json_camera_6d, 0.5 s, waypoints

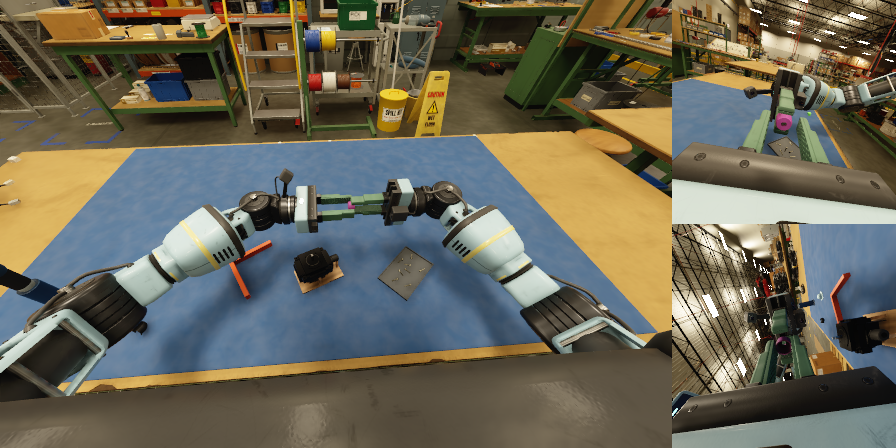R 47 -44 530, -100 6 -5, 0 64 77, 20. L 28 -42 529, 100 -6 5, 8 76 -64, 38. Base. Head -4 50. Camera 1348, 0 -64 -77
{"right": {"position": [0.047, -0.044, 0.530], "rotation": [-0.077, -0.763, 0.642, 0.003, 0.644, 0.765], "gripper": 0.020}, "left": {"position": [0.028, -0.042, 0.529], "rotation": [0.002, -0.645, -0.764, 0.078, 0.762, -0.643], "gripper": 0.038}, "base": [0.000, 0.000, 0.000], "head": [-0.071, 0.872]}

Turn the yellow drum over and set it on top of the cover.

{"right": {"position": [0.047, -0.043, 0.530], "rotation": [-0.077, -0.763, 0.642, 0.003, 0.644, 0.765], "gripper": 0.000}, "left": {"position": [0.029, -0.042, 0.529], "rotation": [0.003, -0.645, -0.764, 0.079, 0.762, -0.643], "gripper": 0.000}, "base": [0.000, 0.000, 0.000], "head": [-0.071, 0.872]}
